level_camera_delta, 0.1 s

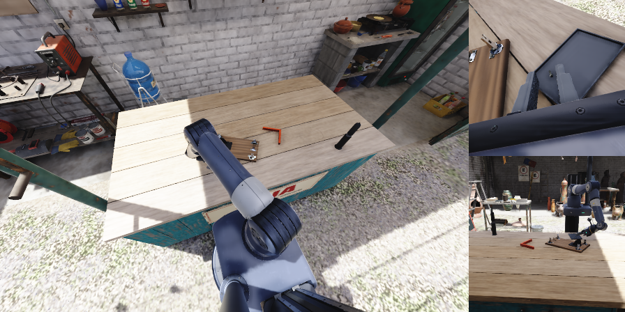R -35 800 477, 88 45 -16, -18 0 -98, 26. Base. Camera 1604, 0 82 57, 100 0 0

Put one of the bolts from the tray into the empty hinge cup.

R510507496500494500487 B500500500
